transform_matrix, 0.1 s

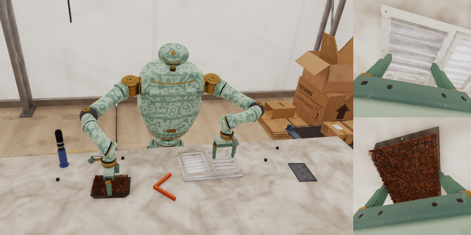R 587 -364 26, 0 0 -100, -100 8 0, 109. L 492 227 72, 0 0 -100, 1 -100 0, 94. Base. Camera 1699 -284 1013, -85 17 -49, 18 98 4
right matrix: -0.076 -0.997 0.003 0.587 -0.997 0.076 0.001 -0.364 -0.001 -0.003 -1.000 0.026; gripper: 0.109
left matrix: 1.000 0.014 -0.003 0.492 0.014 -1.000 0.000 0.227 -0.003 0.000 -1.000 0.072; gripper: 0.094
base: 0.000 0.000 0.000

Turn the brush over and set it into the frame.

right matrix: -0.076 -0.997 0.002 0.587 -0.997 0.076 0.001 -0.364 -0.001 -0.002 -1.000 0.025; gripper: 0.070
left matrix: 1.000 0.009 0.000 0.493 0.009 -1.000 -0.005 0.227 0.000 0.005 -1.000 0.072
